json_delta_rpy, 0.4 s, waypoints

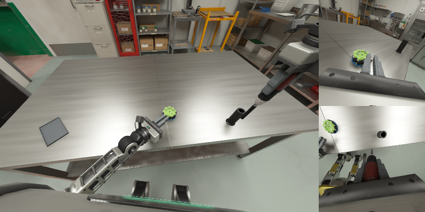R 385 -306 311, 0 0 -100, 30 -95 0, 30. L 408 5 77, 75 -64 -14, -64 -77 5, 8. Base. Head 5 50. Camera 117 7 519, 64 6 -77, 9 -100 0

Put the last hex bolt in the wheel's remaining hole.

{"right": {"position": {"x": 0.1, "y": 0.3, "z": 1.4}, "grip": 0.18}, "left": {"position": {"x": -2.6, "y": -3.3, "z": -3.0}, "rotation": {"roll": -0.4, "pitch": -0.1, "yaw": 0.2}, "grip": 0.00}}
